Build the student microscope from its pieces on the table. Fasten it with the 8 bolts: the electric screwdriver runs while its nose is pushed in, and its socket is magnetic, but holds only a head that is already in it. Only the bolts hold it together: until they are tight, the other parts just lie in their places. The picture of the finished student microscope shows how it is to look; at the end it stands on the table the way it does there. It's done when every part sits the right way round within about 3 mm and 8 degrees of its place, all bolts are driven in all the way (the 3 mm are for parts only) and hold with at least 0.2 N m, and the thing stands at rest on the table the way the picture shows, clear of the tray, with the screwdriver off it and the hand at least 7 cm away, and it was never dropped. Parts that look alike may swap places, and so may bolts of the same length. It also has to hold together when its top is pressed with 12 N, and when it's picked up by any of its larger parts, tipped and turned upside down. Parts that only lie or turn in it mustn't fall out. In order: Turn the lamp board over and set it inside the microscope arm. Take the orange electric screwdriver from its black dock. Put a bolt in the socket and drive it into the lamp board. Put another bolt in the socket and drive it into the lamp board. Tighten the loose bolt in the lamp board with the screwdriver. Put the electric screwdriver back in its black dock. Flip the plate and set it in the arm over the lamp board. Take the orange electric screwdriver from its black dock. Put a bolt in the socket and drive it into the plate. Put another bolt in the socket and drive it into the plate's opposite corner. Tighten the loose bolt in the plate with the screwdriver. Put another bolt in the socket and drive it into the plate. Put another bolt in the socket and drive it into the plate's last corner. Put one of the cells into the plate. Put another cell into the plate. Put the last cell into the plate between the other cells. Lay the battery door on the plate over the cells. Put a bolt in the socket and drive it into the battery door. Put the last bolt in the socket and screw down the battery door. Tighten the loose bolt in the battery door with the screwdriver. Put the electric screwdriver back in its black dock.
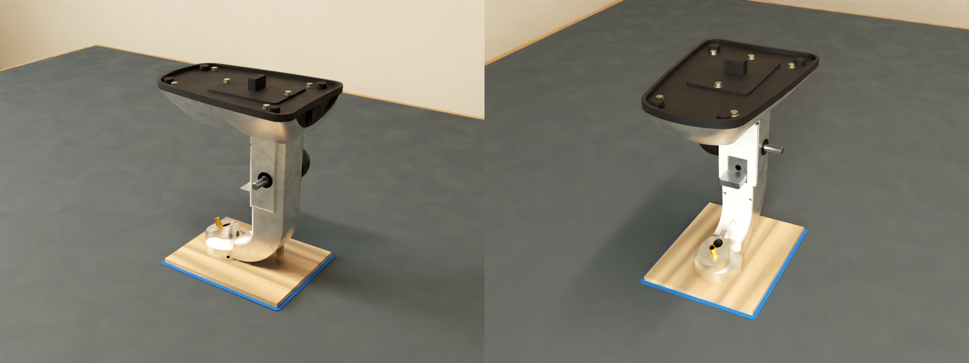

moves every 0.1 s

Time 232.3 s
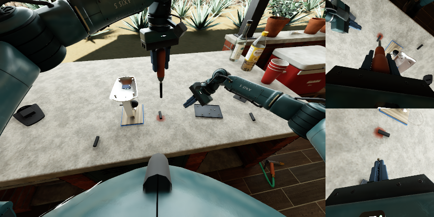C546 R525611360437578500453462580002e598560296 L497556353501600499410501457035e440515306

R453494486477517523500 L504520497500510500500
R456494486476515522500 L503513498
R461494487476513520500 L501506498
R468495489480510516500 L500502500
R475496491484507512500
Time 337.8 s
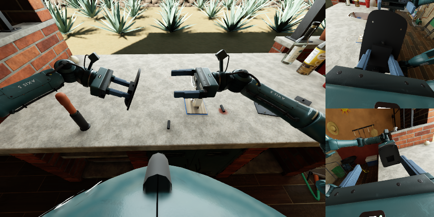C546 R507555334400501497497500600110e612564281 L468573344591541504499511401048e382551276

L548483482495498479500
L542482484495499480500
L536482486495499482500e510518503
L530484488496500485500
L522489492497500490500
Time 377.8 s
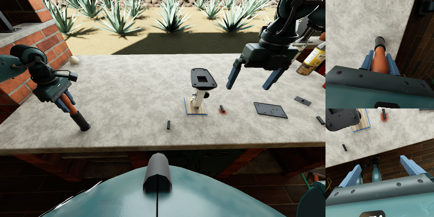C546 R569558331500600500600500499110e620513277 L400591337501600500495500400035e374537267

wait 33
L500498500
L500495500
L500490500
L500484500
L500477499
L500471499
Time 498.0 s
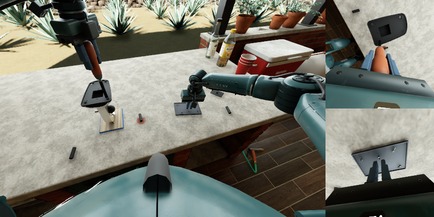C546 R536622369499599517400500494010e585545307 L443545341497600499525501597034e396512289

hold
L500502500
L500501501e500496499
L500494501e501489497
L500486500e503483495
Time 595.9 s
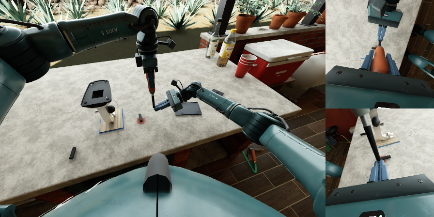C546 R489608352411540479477500597002e574572300 L487571353502600501518500402034e428521306

R500500500500500500508
hold
hold
R501500499 L500498500
R502500500 L500497500
R504500501 L500494500
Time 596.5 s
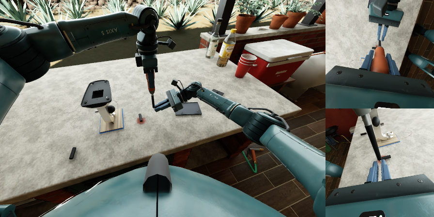C546 R489608353411540479477500597010e574572300 L487571353501600501518501402034e428521306

R509500502499500499500 L500489500
R515500503497501497500 L500483500
R522500504493503493500 L500475500
R528500504489505488500 L499468500500499500500
R532500504484508483500 L497463499
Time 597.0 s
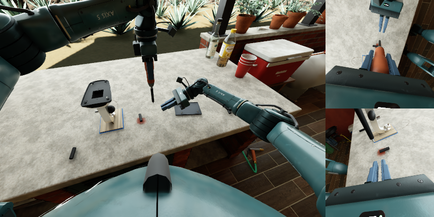C546 R499608355416549478483514598010e579569301 L487559353501600501519501402034e429516305

R536500505480511478500 L493461499500499500500
R537500505478514474500 L487463497500499500500
R538500505477517471500 L479468495500498500500
R539502505478520470500 L470474492500498500500
R540502505480521470500 L463480490500498500500e468490487
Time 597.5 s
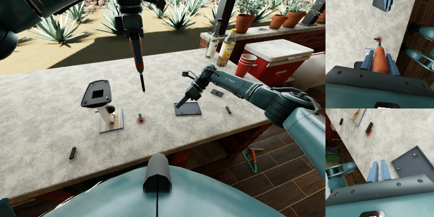C546 R519609358440576476528548583010e585557304 L476543350501600501521501402034e424509302

R540503505482523470500 L458486489500498500500e463487483
R539503506484524470500 L454490489500498500500
R539503506486525470500 L452491489
R538504506488526469500 L451491489500499500500e465497479
R535507505491527470500 L452489489500498500500e468491475
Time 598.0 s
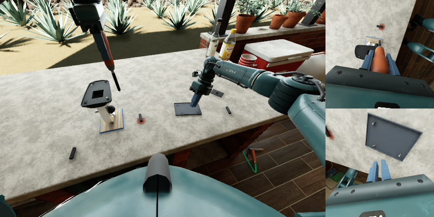C546 R537611361472592473577538550010e583547307 L455539345501600502524502403034e404505292

R529511503494526471500 L454489488500498501500
R523516502496522475500 L454489488500498501500
R516519502498518480500 L455491488e474497476
R510520501499513485500 L458493489500498500500e478494475
R505518500500508490500 L465495490
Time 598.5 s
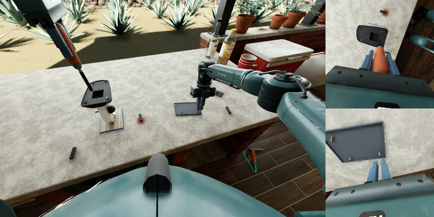C546 R549619362502596472599502514010e575546310 L429534338501600502527502404034e390503279

R501513500500504495500 L473498493
R500508501 L480500495
R499504500 L489501497500499500500
L495502498
L498501499
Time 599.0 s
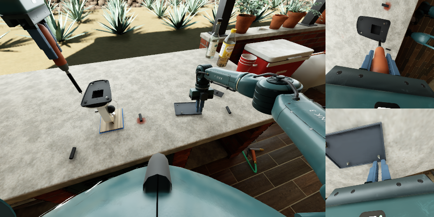C546 R548622362504596472599499512010e573548310 L422534336501600502528502404034e385505274

hold
L500499500
hold
hold
hold
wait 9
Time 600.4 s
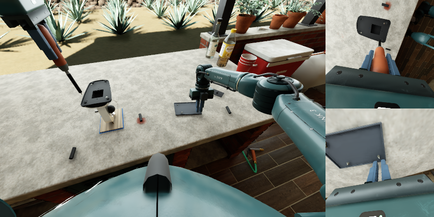C546 R548622362504596472599499512010e573548310 L422534336501600502528502404034e385505274

hold
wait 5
L501501500
L501503499
L501505501499500500500
L501505501
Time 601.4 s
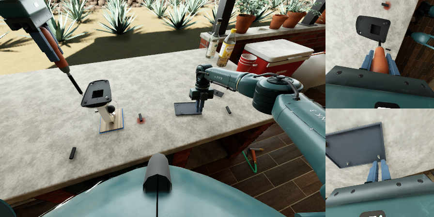C546 R548622362504596472599499512010e573548310 L422536336501600501528501404034e385505274

L501506501
L501505500
L501505500
L501505500
L501505499
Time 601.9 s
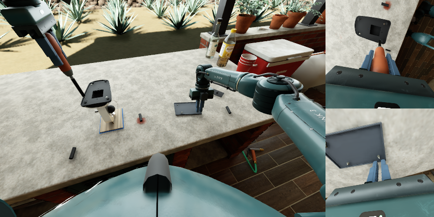C546 R548622362504596472599499512010e573548310 L422539336501600501528501404034e385507274

L501505499
L502504500
L502503500
L501502499
hold
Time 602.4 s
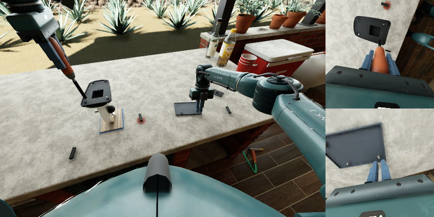C546 R548622362504596472599499512010e573548310 L423542336501600501528501404034e384508274

L500501499
L500501500
L500501500
L500501500
L500501500
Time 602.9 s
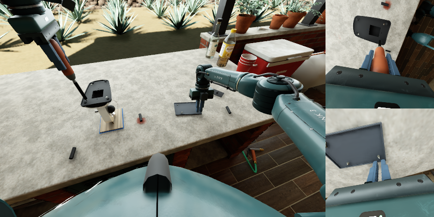C546 R548622362504596472599499512010e573548310 L423542336501600501528501404034e384508274

L500501500
L500502500
L500499500
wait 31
L500500500
L500501499
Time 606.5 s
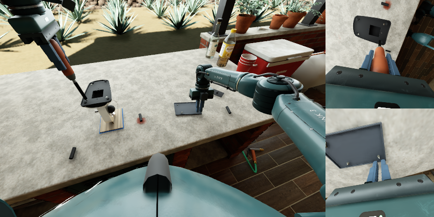C546 R548622362504596472599499512010e573548310 L423542336501600501528501404034e384508274

hold
hold
L501501500
L501500501
L500500501
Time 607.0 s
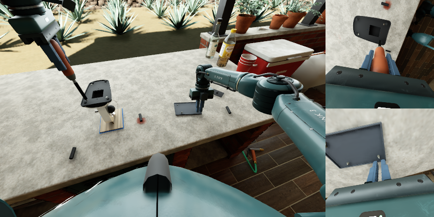C546 R548622362504596473599499512010e573548310 L423542336501600502528501404034e384508274

hold
L499500500
L499500499
hold
L500500499
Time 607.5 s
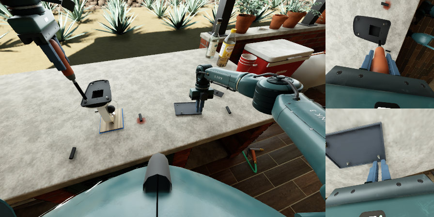C546 R548622362504596472599499512010e573548310 L423543336501600502528501404034e384508274

L501499500
hold
L501499501
hold
L500500500
